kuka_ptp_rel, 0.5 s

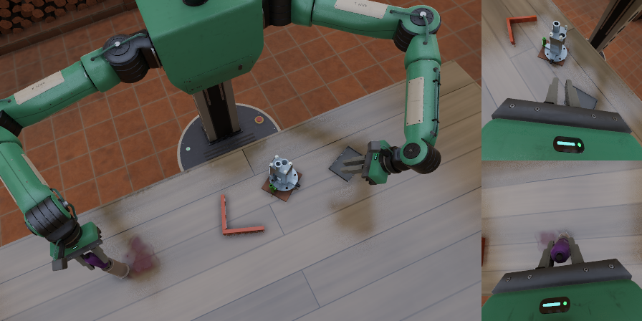R joints 81 85 -78 107 -96 74 -163, 552 -525 167, 34 3 -94, 9 -100 0, 28. L joints 93 45 -101 80 138 -90 -102, 585 216 158, -49 -52 -70, -73 69 0, 15. Torso joints 548. Camera 897 -158 1062, -45 10 -88, 39 92 -9

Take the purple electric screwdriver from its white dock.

R: PTP_REL {A1 6.38, A2 -2.63, A3 7.20, A4 -2.14, A5 3.66, A6 13.07, A7 -0.26}
R: GRIP(0.0)
L: PTP_REL {A1 -0.38, A2 -0.08, A3 -0.14, A4 -0.11, A5 -0.18, A6 0.31, A7 -0.31}
SET_torso({t1 4.9})
